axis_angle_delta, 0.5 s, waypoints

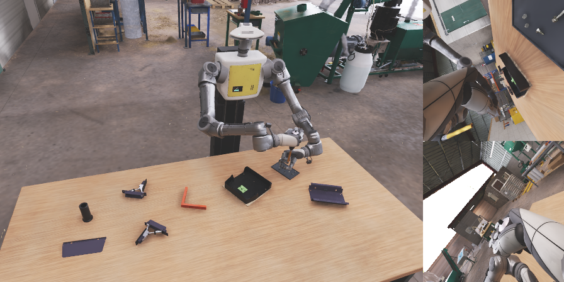R 688 78 1132, -57 82 4, 82 57 2, 0, tips 22 61 117, 21 38 77, 6 37 76, -10 33 70. L 694 35 886, 65 -72 -23, 74 68 -3, 0, tips 19 -45 123, 20 -56 124, 7 -48 68, -11 -46 61. Base. Camera 1674 -729 1892, -77 26 -58, 29 95 4

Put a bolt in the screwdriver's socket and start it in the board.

right position: -2.4 0.3 -2.6; rotation: -0.03 -0.18 0.98 3.1; thumb: 0.2 1.0 -0.5; index: 0.0 1.1 -1.7; middle: 0.0 1.1 -1.6; ring: -0.1 1.2 -1.4
left position: -0.1 0.0 0.1; rotation: 0.26 0.97 -0.02 0.5; thumb: 0.2 -0.6 -0.3; index: 0.1 0.5 -0.2; middle: 0.0 0.0 0.1; ring: 0.0 0.1 0.0
base: 0.0 0.0 0.0
